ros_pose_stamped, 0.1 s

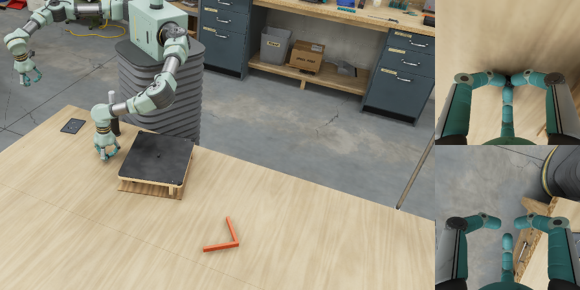R 587 -293 125, -14 -14 -98, -25 96 -10, 24, tips 0 -20 133, 18 10 133, -17 10 132. L 475 299 0, 0 0 -100, -99 14 -1, 12, tips 0 15 132, 10 -6 132, -13 -7 132. Base. Camera 988 1614 1162, -52 -59 -61, -78 61 8
right_pose: {position: {x: 0.5866, y: -0.2933, z: 0.1254}, orientation: {x: 0.120, y: -0.988, z: 0.059, w: 0.077}}
right_gripper: {position: 0.0241}
right_thumb: {thumb_x: 0.0000, thumb_y: -0.0199, thumb_z: 0.1328}
right_index: {index_x: 0.0175, index_y: 0.0100, index_z: 0.1331}
right_middle: {middle_x: -0.0174, middle_y: 0.0101, middle_z: 0.1324}
left_pose: {position: {x: 0.4748, y: 0.2986, z: 0.0004}, orientation: {x: -0.657, y: 0.754, z: -0.002, w: 0.001}}
left_gripper: {position: 0.0116}
left_thumb: {thumb_x: 0.0000, thumb_y: 0.0148, thumb_z: 0.1320}
left_index: {index_x: 0.0104, index_y: -0.0059, index_z: 0.1322}
left_middle: {middle_x: -0.0127, middle_y: -0.0071, middle_z: 0.1323}
base: {forward: 0.0000, left: 0.0000, turn_left: 0.000}

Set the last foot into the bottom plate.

right_pose: {position: {x: 0.5866, y: -0.2931, z: 0.1255}, orientation: {x: 0.120, y: -0.988, z: 0.059, w: 0.077}}
right_gripper: {position: 0.0244}
right_index: {index_x: 0.0177, index_y: 0.0100, index_z: 0.1330}
right_middle: {middle_x: -0.0177, middle_y: 0.0100, middle_z: 0.1327}
left_pose: {position: {x: 0.4758, y: 0.3001, z: 0.0115}, orientation: {x: -0.657, y: 0.754, z: -0.002, w: 0.001}}
left_gripper: {position: 0.0000}
left_thumb: {thumb_x: 0.0000, thumb_y: 0.0106, thumb_z: 0.1293}
left_index: {index_x: 0.0044, index_y: -0.0020, index_z: 0.1282}
left_middle: {middle_x: -0.0057, middle_y: -0.0030, middle_z: 0.1278}
